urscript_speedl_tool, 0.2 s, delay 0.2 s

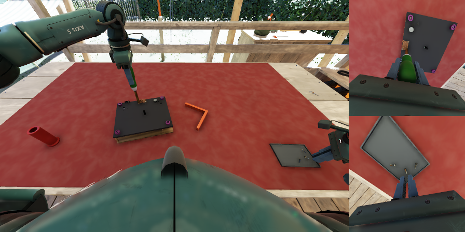R 549 441 164, 0 100 0, 54 0 84, 8. L -184 279 444, 0 100 0, 17 -1 -98, 35. Base. Head 0 50. Camera 476, 0 77 64, 100 0 0

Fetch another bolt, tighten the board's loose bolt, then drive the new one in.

speedl(in_tool([0.000, 0.000, 0.000, 0.00, 0.00, 0.00]), a=5) # right
rq_move(234) # right
speedl(in_tool([0.000, 0.000, 0.002, 0.00, 0.00, 0.00]), a=5) # left
rq_move(253) # left
set_base([0.000, 0.000, 0.00])
set_head([0.00, 0.00])
